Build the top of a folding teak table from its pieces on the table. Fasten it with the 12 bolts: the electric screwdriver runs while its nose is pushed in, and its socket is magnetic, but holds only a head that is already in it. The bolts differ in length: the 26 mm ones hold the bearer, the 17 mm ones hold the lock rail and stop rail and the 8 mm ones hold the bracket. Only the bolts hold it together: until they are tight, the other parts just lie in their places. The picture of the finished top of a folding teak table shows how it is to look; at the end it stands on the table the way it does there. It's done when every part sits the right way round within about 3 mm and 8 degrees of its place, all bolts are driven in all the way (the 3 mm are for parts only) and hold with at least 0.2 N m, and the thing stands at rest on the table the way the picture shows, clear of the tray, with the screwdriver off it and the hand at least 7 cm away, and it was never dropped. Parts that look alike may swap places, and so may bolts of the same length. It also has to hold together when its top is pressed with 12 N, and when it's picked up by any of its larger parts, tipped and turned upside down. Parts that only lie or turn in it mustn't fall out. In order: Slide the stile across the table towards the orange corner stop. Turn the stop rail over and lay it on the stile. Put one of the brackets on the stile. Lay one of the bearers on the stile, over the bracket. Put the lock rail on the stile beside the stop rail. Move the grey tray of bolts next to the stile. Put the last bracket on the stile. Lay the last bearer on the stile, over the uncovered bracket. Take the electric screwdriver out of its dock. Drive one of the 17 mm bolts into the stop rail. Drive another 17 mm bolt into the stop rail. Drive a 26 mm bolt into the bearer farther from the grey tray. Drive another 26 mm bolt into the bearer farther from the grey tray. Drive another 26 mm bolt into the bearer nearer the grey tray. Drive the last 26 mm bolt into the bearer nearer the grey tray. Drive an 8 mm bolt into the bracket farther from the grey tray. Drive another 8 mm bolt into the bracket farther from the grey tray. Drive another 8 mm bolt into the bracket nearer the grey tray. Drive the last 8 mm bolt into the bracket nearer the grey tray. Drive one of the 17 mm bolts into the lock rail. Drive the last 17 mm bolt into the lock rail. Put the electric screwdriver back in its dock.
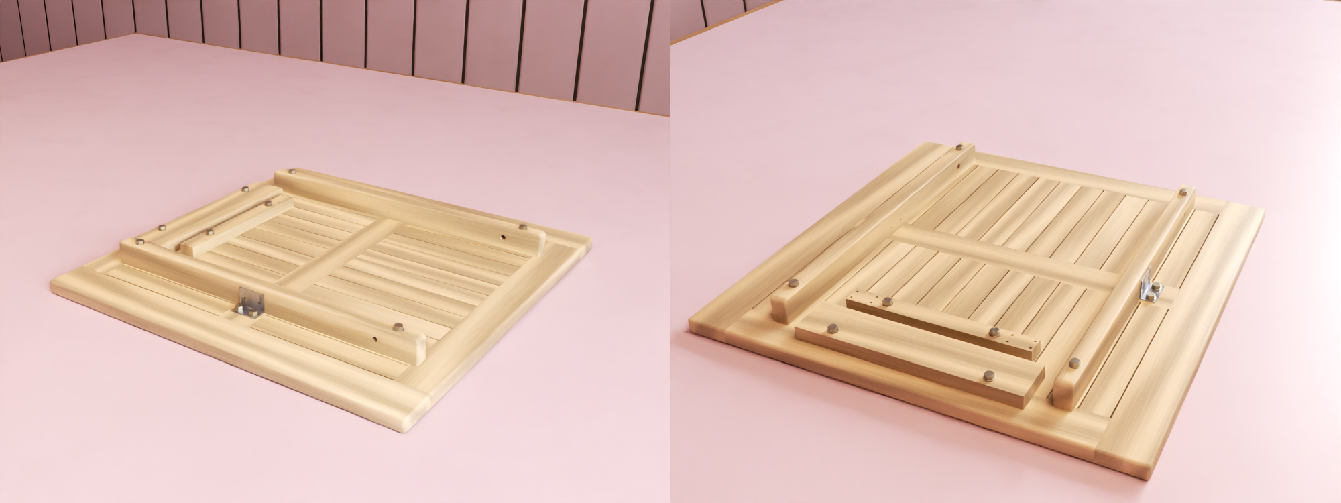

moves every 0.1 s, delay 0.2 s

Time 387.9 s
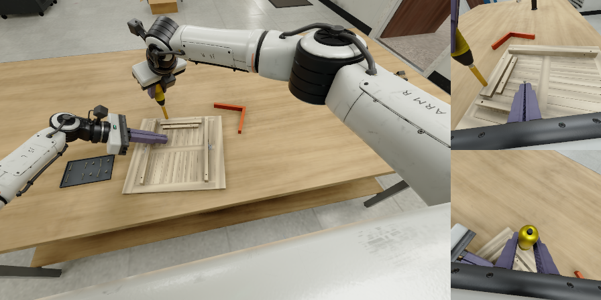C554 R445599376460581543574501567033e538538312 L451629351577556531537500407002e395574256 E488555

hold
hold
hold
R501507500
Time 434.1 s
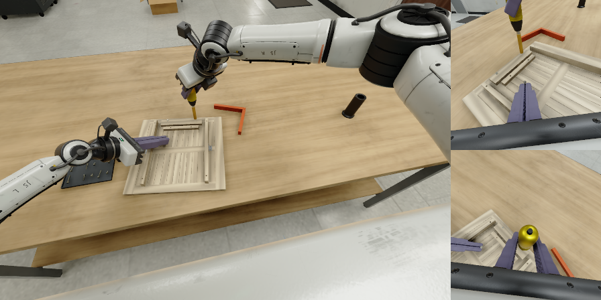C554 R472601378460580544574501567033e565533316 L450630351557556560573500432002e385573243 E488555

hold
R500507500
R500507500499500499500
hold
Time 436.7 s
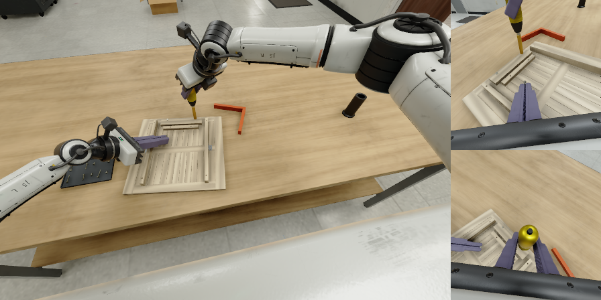C554 R471601378460580544574500567033e565536316 L450630351557556560573500432002e385572243 E488555

hold
hold
hold
hold
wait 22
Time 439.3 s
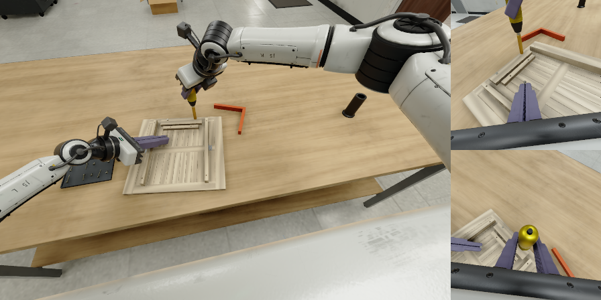C554 R471601378460580544574501567033e565536316 L450630351557556560573500432002e385572243 E488555

hold
R501506500
R501502500
R502496499
R502489498
R502476498 L499502499
R502460498 L499500499
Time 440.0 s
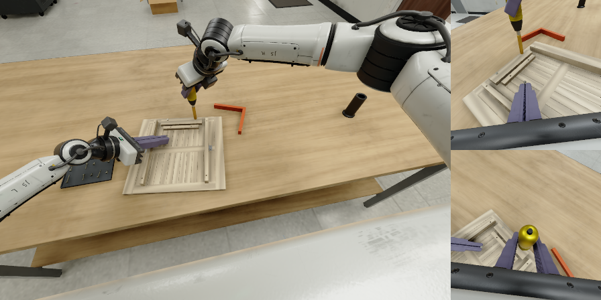C555 R472600377460580544574501567033e566535316 L451630351557556560573500431002e385572243 E488555

R500455499 L500495498
R499455497500501500500 L501484497501502499500
R498460489500504500500 L504477493502506497500
R496474475500509500500 L511477485503512492500
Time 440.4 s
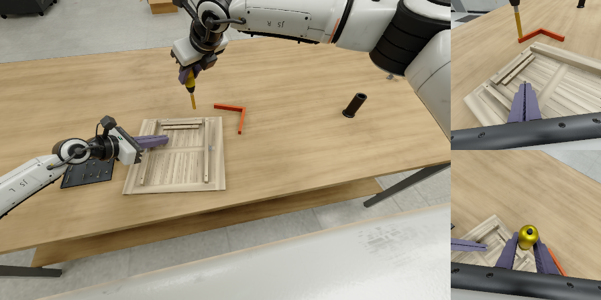C555 R472586377461581543574501567033e567528316 L450629351557557560573500431002e384572243 E488555

R494486463499513500500 L516480478505517488500
R492492455499515499500 L519482474508520485500
R492494451500515499500 L521482472509521484500
R493496448500516500500 L521482471509521483500
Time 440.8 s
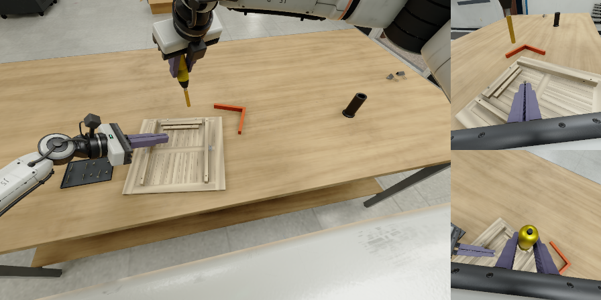C555 R470574364468582548584501555033e566520315 L456618343574544550557496418002e383573239 E488555

R493496448500516500500 L519482473509520484500
R492496449500516500500 L515484475509517486500
R492497454500515500500 L511487480507513489500
R493499465501512500500 L506494489503507494500
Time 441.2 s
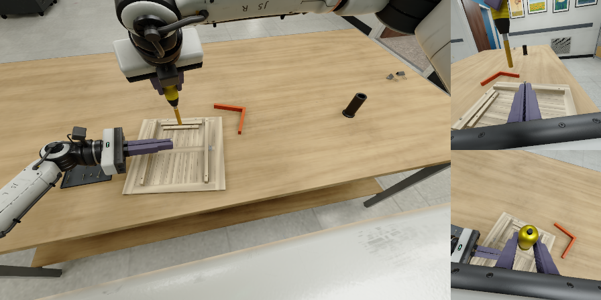C555 R467572342480581555594500533033e557513313 L464610332594518529530498405002e390582238 E488555

R495501477501508500500 L502498497501503498500
R498502490
R499502498
hold
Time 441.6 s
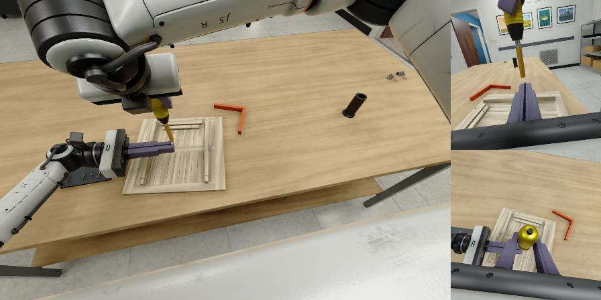C554 R465572329489581558598500518033e545510310 L466608327598509520520500402002e393585240 E488555

hold
L500500500
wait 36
R500500500
R501501501
R501503501
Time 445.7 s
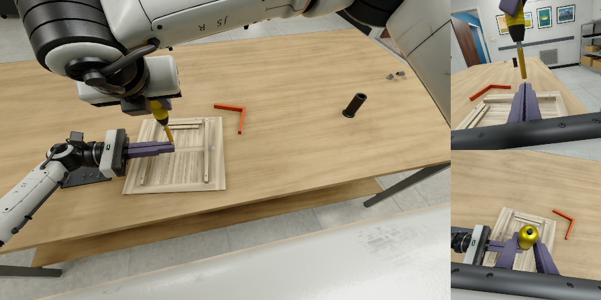C555 R464572329489581558598500518033e544510310 L466608327597509520520500402002e393584240 E488555

R500503500
R499502499
R497501499
R498500499
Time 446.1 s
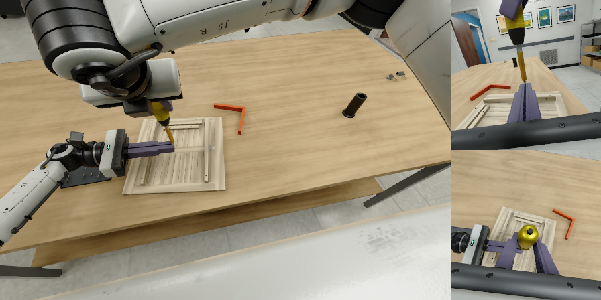C555 R465573329489581558598500518033e544510310 L466608327597509520520500402002e393584240 E488555

R502499498
R504499499
R503499502
R500499502
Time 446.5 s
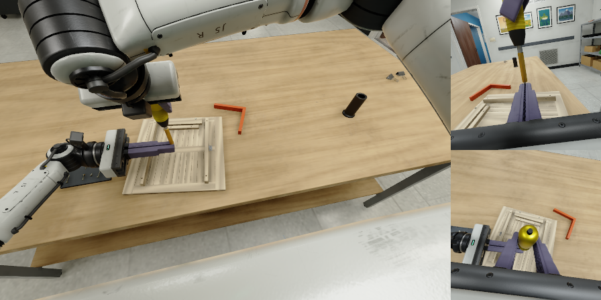C555 R464574329489581558598500518033e544511310 L466608327597509520520500402002e393584240 E488555

R498500501
R498500499
R499500497
R500500497
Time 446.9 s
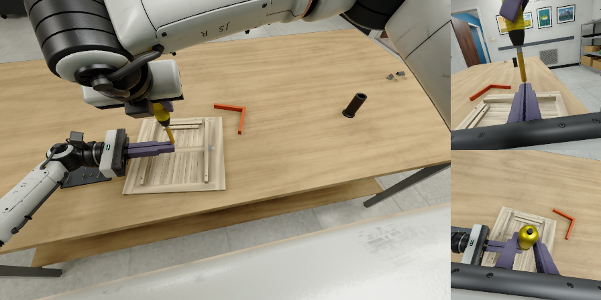C555 R465574330489581558598500518033e544511310 L466608327597509520520500402002e393584240 E488555

R501500499
R501500500500494500500
R500500500499483500500
R499499499499475500500
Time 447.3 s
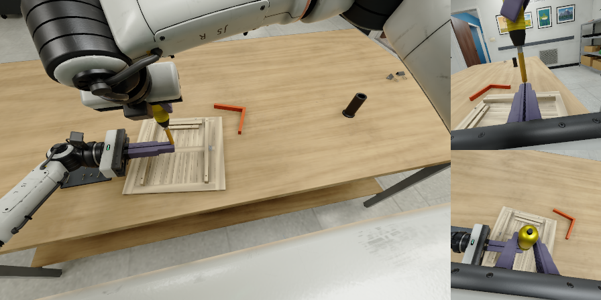C555 R464574329489580558598500518033e544511310 L466608327597509520520500402002e393584240 E488555

R498499499500473500500
R497500499500473500500
R497500499500473500500
R498500498500472500500
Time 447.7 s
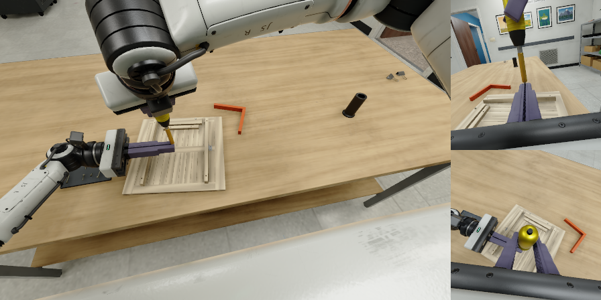C555 R464574329470580552587501549033e557512313 L466608327597509520520500402002e393584240 E488555

R498500498500472500500
R498500498500473500500
R499500498500473500500
hold
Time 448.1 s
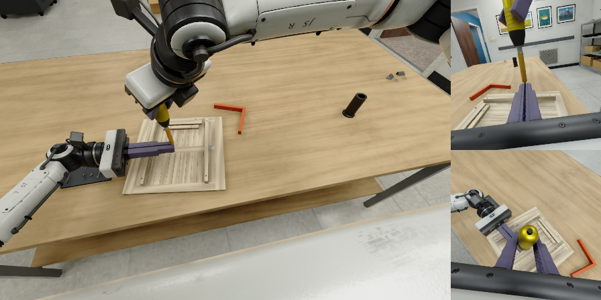C555 R463574328452581535560501580033e570517314 L466608327597510520520500402002e393584240 E488555

R501500500500507500500
R501500501500523500500
R501500501500528500500
R501500502500521500500
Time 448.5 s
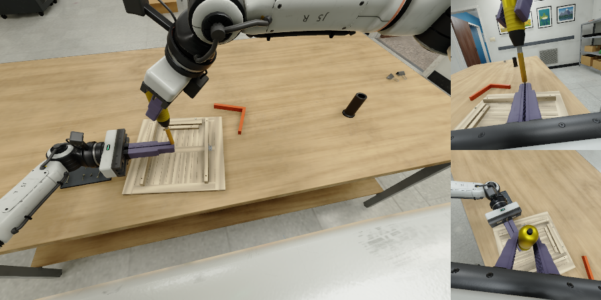C555 R463574328447581526545501589033e574519314 L466608327597510520520500402002e393584240 E488555

R501500501500510500500
hold
hold
hold
